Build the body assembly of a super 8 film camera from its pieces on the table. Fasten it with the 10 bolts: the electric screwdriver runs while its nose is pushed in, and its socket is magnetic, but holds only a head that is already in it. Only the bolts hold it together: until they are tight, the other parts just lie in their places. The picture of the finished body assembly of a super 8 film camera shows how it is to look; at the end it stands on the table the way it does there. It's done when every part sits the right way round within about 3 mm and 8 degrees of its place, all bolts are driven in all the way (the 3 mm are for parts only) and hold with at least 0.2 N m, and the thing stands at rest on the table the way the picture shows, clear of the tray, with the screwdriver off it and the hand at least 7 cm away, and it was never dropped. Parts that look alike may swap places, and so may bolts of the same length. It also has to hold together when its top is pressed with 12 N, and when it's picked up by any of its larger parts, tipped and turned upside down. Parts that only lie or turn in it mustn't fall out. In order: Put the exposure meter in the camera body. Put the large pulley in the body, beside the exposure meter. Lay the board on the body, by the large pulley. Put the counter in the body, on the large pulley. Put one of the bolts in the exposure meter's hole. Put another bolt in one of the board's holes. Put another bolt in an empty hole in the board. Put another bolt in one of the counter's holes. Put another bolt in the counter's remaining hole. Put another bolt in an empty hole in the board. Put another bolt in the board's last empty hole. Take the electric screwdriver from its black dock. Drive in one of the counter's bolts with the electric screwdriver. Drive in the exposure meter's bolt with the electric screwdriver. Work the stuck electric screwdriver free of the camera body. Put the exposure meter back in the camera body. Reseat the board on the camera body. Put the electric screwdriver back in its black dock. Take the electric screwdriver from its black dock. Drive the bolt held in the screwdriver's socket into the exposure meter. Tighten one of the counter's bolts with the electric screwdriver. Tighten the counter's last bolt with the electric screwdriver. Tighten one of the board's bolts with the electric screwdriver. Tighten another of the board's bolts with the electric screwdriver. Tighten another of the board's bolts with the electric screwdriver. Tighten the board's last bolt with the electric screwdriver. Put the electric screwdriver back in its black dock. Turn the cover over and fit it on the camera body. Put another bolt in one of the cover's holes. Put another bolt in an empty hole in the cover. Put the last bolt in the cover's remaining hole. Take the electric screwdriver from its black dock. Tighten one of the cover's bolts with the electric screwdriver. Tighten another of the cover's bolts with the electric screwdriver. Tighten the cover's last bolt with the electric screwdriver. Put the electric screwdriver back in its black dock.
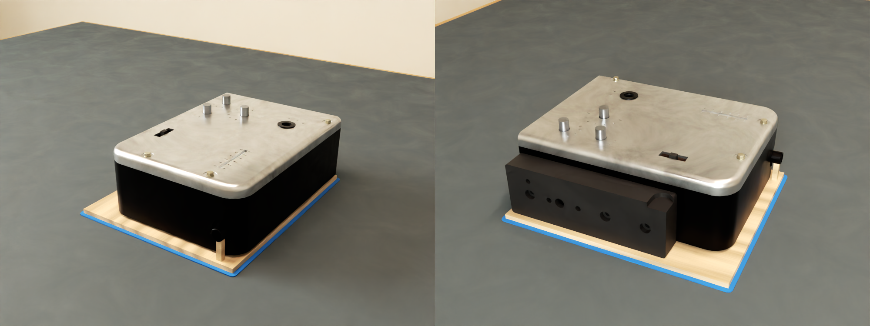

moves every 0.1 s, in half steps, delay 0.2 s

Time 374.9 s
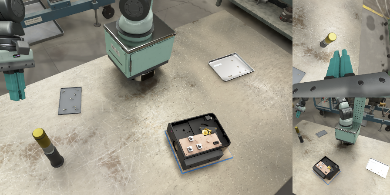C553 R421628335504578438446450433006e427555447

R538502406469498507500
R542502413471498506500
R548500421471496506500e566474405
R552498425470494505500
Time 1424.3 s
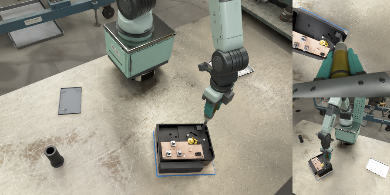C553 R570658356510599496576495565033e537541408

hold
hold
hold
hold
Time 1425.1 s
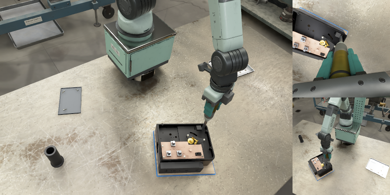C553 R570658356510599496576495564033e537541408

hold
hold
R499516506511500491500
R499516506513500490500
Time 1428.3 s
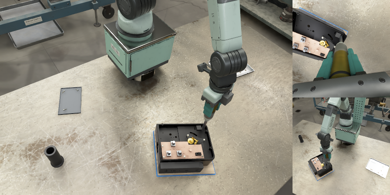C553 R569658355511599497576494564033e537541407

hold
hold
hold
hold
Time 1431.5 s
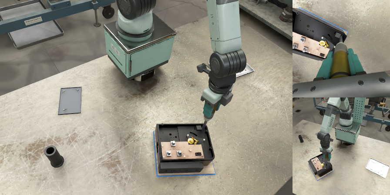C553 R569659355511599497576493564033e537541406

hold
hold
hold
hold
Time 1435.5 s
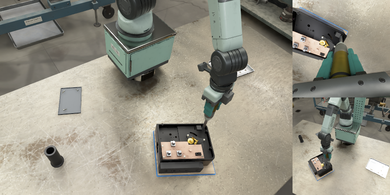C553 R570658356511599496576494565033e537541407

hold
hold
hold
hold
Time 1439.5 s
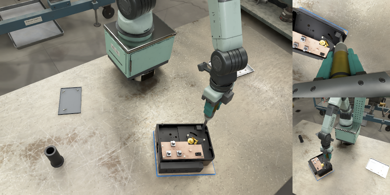C553 R570658356510599496576495565034e537541408

hold
hold
hold
hold
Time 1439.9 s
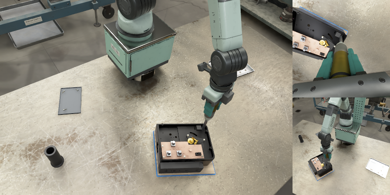C553 R570658356511599496576495565034e537541408

hold
hold
hold
hold
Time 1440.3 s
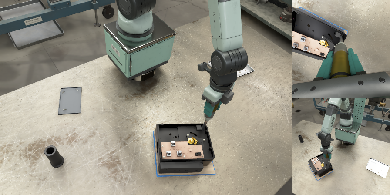C553 R570658356510599496576495565034e537541408

hold
hold
hold
hold
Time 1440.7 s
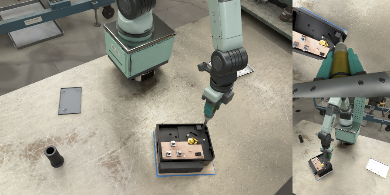C553 R570658356510599496575495566034e537541408

hold
hold
hold
hold
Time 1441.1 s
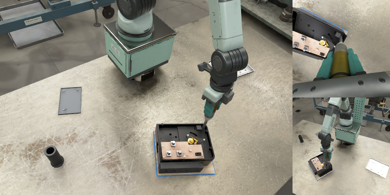C553 R570658356510599496576495565034e537541408

hold
hold
hold
hold
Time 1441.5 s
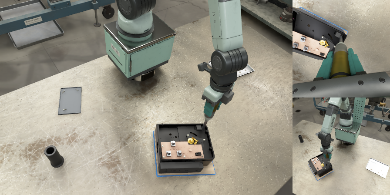C553 R570658356510599496576495565033e537541408

hold
hold
hold
hold
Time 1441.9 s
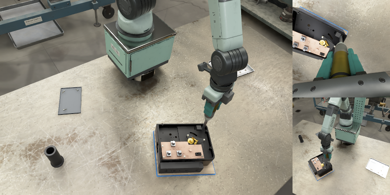C553 R570658356510599496576495565033e537541408

hold
hold
hold
hold
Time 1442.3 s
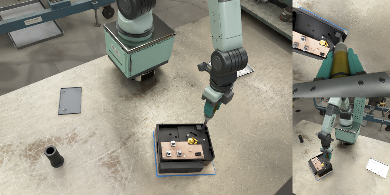C553 R570658356510599496576495565034e537541408

hold
hold
hold
hold
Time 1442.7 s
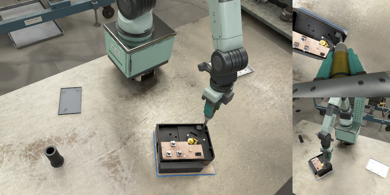C553 R570658356510599496576495565034e537541408

hold
hold
hold
hold
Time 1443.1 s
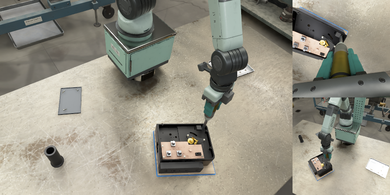C553 R570658356510599496576495565034e537541408

hold
hold
hold
hold
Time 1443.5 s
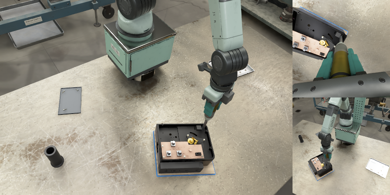C553 R570658356510599496576495565034e537541408

hold
hold
hold
hold
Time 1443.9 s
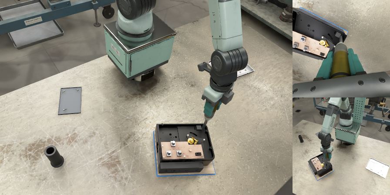C553 R570658356510599496576495565034e537541408

hold
hold
hold
hold
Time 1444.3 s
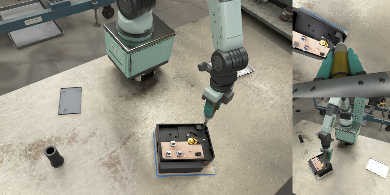C553 R570658356510599496576495565034e537541408

hold
hold
hold
hold
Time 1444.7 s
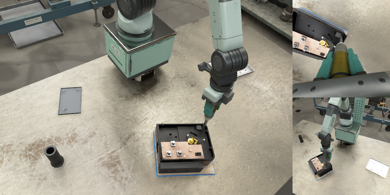C553 R570658356510599496576495565034e537541408

hold
hold
hold
hold
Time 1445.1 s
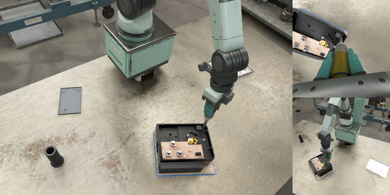C553 R570658356510599496576495565034e537541408

hold
hold
hold
hold
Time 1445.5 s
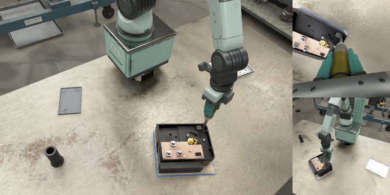C553 R570658356510599496576495565034e537541408

hold
hold
hold
hold
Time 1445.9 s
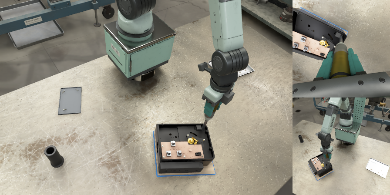C553 R570658356510599496576495565034e537541408

hold
hold
hold
hold
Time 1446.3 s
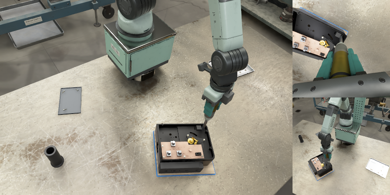C553 R570658356510599496576495565034e538541408

hold
hold
hold
hold
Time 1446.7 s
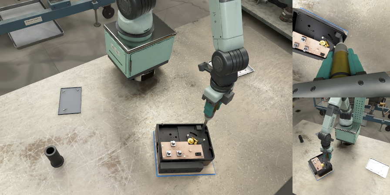C553 R570658356510599496576495565034e538541408

hold
hold
hold
hold
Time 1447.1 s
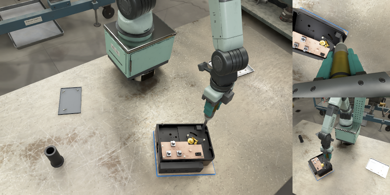C553 R570658356510599496576495565034e538541408

hold
hold
hold
hold
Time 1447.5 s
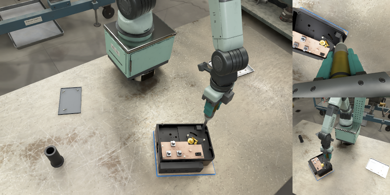C553 R570658356510599496575495566033e538541408

hold
hold
hold
hold
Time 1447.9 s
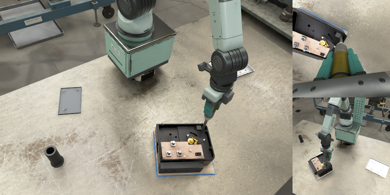C553 R570658356510599496576495565033e537541408

hold
hold
hold
hold
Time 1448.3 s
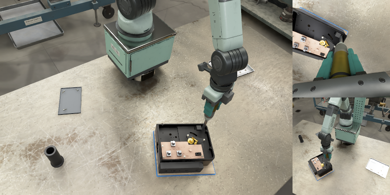C553 R570658356510599496576495565033e537541408

hold
hold
hold
hold
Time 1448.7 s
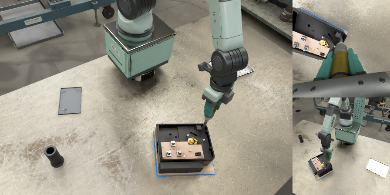C553 R570658356510599496576495565033e537541408

hold
hold
hold
hold
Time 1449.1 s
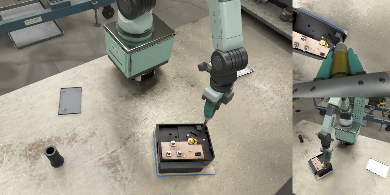C553 R570658356510599496576495565033e537541408

hold
hold
hold
hold
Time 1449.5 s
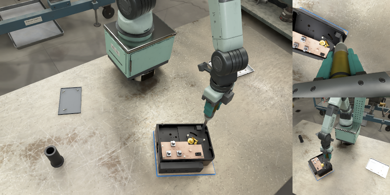C553 R570658356510599496576495565033e537541408

hold
hold
hold
hold
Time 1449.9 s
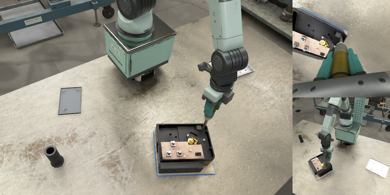C553 R570658356510599496576495565033e537541408

hold
hold
hold
hold
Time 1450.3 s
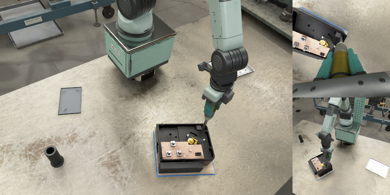C553 R570658356510599496576495565033e537541408

hold
hold
hold
hold
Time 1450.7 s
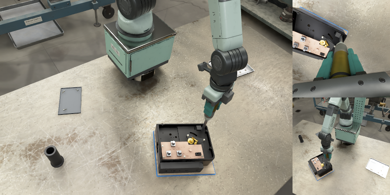C553 R570658356510599495576496565033e538540408

hold
hold
hold
hold
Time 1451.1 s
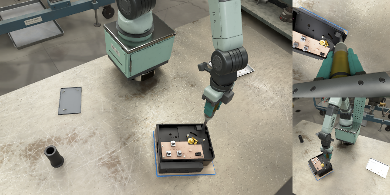C553 R570658356510599495576496565033e538541408

hold
hold
hold
hold
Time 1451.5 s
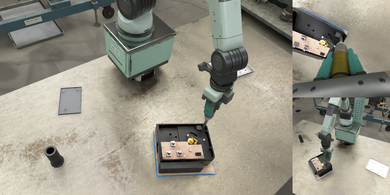C553 R570658356510599495576495565033e537540408

R496504498
hold
hold
hold
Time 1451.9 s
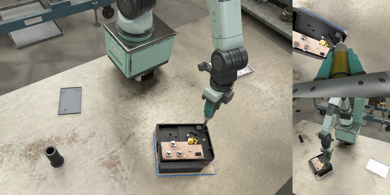C553 R570658356510599495576495565033e537541408

hold
hold
hold
hold
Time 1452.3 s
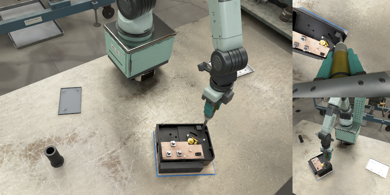C553 R570658356510599495576495565033e537541408

R496506498
R496504498
hold
hold
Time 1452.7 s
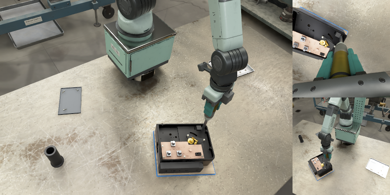C553 R570658356510599496576495565033e537541408

hold
hold
hold
R496504498503500498500
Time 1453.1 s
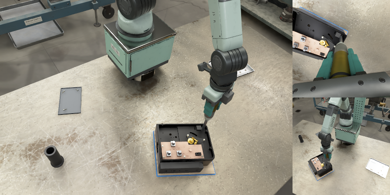C553 R570658356510599496576495565033e537541408

R498502497503500501500
R496500498
R496500498503502501500
R496502498
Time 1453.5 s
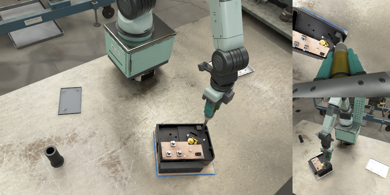C553 R570658356510599496575496565033e538541408

hold
hold
hold
hold
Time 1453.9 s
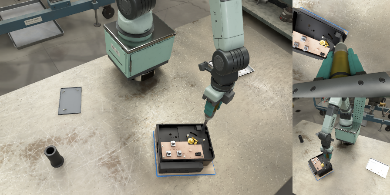C553 R570658356509599495576496565033e538541408

hold
hold
hold
hold
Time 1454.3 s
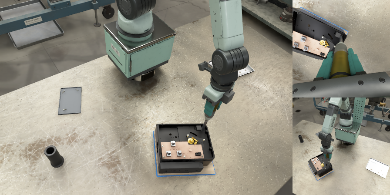C553 R570658356509599495576496565033e538541408

hold
R495502496503500501500
R496502498
hold
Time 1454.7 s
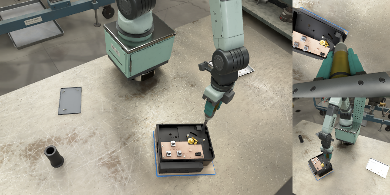C553 R570658356509599495576496565033e538541408

hold
R498502497501500502500
R496500498
hold
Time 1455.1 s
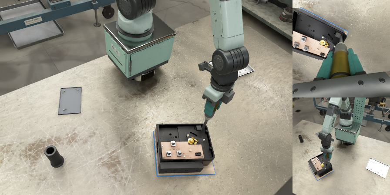C553 R570658356509600496576496565033e538541408

hold
hold
hold
R498500497500502500500
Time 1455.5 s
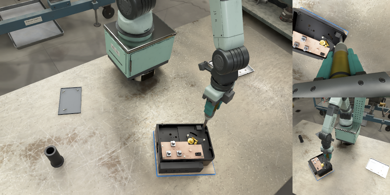C553 R570658356509599495576496565033e538540409

hold
R497500495
hold
hold
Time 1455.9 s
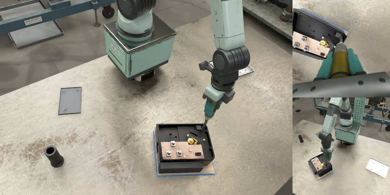C553 R570658356508600495576497565033e538541409

R498500497500500500500
hold
R495498496
R496498498500500500500
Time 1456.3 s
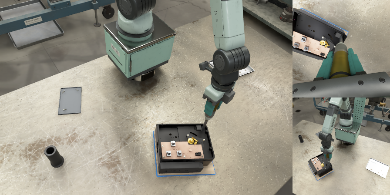C553 R570658356508600495576497565033e538541409

R498498497501500502500
hold
hold
hold
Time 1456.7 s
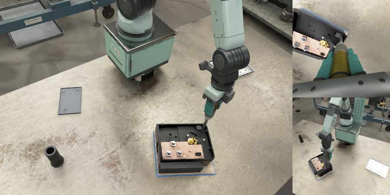C553 R570658356508600495576497565033e538540409

hold
hold
hold
hold
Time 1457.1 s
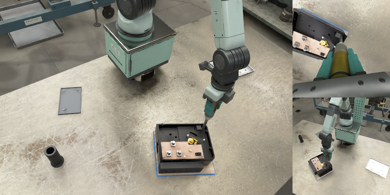C553 R570658356508600495576497565033e538541409

hold
hold
hold
hold
